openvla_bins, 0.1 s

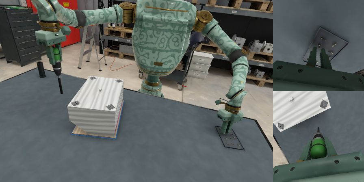R -344 -132 648, -10 86 51, -23 47 -85, 35. L 475 214 811, -7 94 32, 99 2 16, 13. Base. Camera 574, 10 -86 -51

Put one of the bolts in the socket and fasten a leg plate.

128 128 128 128 128 128 58 128 128 128 128 128 128 21 128 128 128
